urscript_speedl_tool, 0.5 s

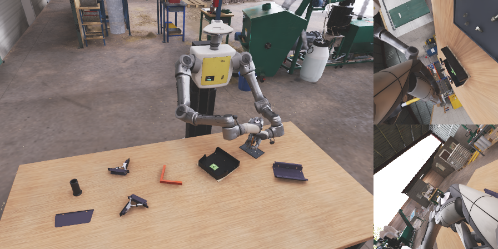R 472 817 1223, 51 -4 86, 86 -3 -51, 0, tips 22 61 117, 21 38 77, 6 37 76, -10 33 70. L 439 1006 1165, -49 24 -84, 87 3 -50, 0, tips 19 -44 122, 20 -56 123, 7 -48 68, -11 -47 60. Base. Camera 1892, 2 58 81, 100 -4 0

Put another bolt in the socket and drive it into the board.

speedl(in_tool([0.000, 0.000, 0.000, 0.00, 0.00, 0.00]), a=5) # right
rq_move(255) # right
set_thumb([0.000, 0.000, 0.000]) # right
set_index([0.002, -0.001, -0.001]) # right
set_middle([0.000, 0.000, 0.000]) # right
set_ring([0.000, 0.000, 0.000]) # right
speedl(in_tool([-0.024, -0.001, -0.005, 0.00, 0.00, 0.00]), a=5) # left
rq_move(255) # left
set_thumb([0.000, 0.000, 0.000]) # left
set_index([0.000, 0.000, 0.000]) # left
set_middle([0.000, 0.000, 0.000]) # left
set_ring([0.000, 0.000, 0.000]) # left
set_base([0.000, 0.000, 0.000])
